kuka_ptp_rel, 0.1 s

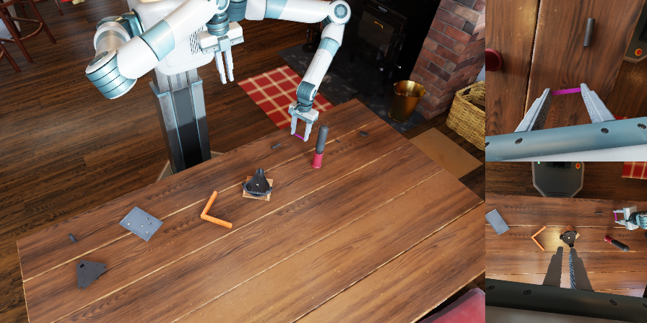R joints 104 17 -69 114 -71 102 -72, 451 9 540, 4 8 -100, 11 99 9, 14. L joints 74 67 -122 118 58 -53 -5, 392 403 35, 0 -1 -100, -93 -37 1, 61. Torso joints 825. Base. Camera 1318 -409 1220, -58 31 -75, 49 87 -2

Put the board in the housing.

R: PTP_REL {A1 -1.61, A2 0.43, A3 -1.49, A4 1.53, A5 -3.62, A6 -3.38, A7 3.12}
L: PTP_REL {A1 2.50, A2 0.21, A3 0.68, A4 0.63, A5 4.44, A6 -2.00, A7 -3.67}
L: GRIP(58.5)
